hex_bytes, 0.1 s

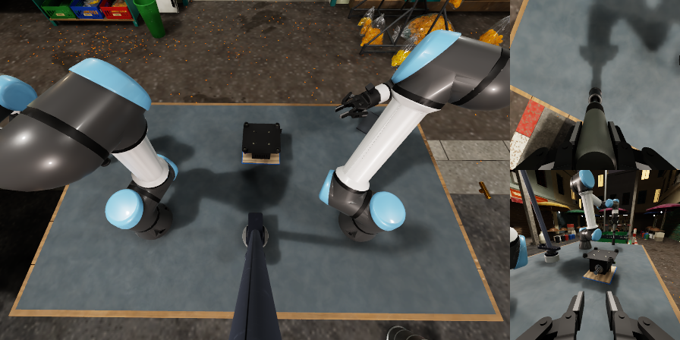R 381 675 600, -91 21 -36, -37 0 93, 30. L -713 608 435, 1 100 2, 46 1 -89, 36. Camera 842, 0 90 43, 100 0 0

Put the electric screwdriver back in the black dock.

800800800800800800A4D7FD7F8869800800800B06
